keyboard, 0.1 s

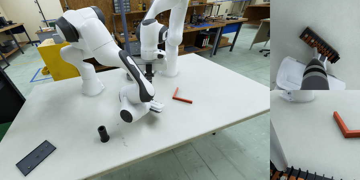R 73 537 613, 52 37 77, 83 0 -55, 0. L 58 368 655, 0 100 0, 99 0 -12, 35. Camera 1360, -4 59 81, 100 7 0

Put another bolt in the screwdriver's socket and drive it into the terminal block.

R> f2 L> f2 x35
